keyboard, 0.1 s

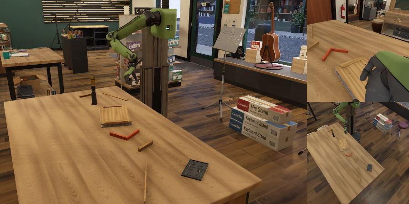R -136 547 1865, 35 88 -32, -64 -3 -77, 25, tips 16 19 106, 17 74 107, 6 44 74, -10 40 66. Base. Camera 750, 0 34 94, 100 -1 0

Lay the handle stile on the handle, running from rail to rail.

> x1 B -31 0 0.0
